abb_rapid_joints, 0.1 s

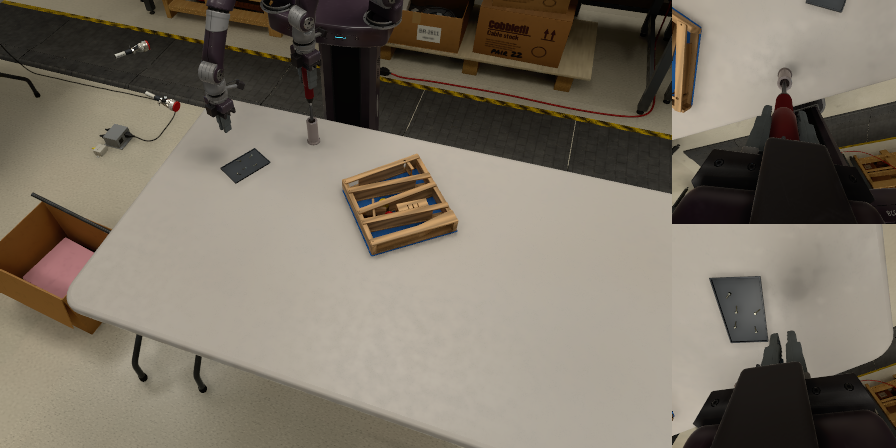R joints 7 35 53 59 -1 34 16, 486 -243 124, -1 -1 -100, -38 -92 1, 11. L joints -31 18 19 115 -1 28 1, 347 19 262, 0 0 -100, -51 -86 0, 35. Torso joints 790. Base. Camera 1702 611 1372, -58 -23 -78, -31 95 -4
T_ROB_R: MoveAbsJ [7.1,35.1,52.6,58.8,-0.8,33.7,16.0], vmax, fine, tool0;
T_ROB_R: g_MoveTo 11.0;
T_ROB_L: MoveAbsJ [-31.0,18.3,19.1,114.8,-0.6,27.6,1.1], vmax, fine, tool0;
T_ROB_L: g_MoveTo 34.6;
Set_torso [789.9];
Set_base [0.0,0.0,0.0];

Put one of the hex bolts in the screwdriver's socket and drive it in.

T_ROB_R: MoveAbsJ [2.7,41.3,52.1,55.2,0.1,31.2,20.0], vmax, fine, tool0;
T_ROB_L: MoveAbsJ [-31.1,16.5,17.8,115.0,-0.5,30.6,1.0], vmax, fine, tool0;
T_ROB_L: g_MoveTo 24.6;
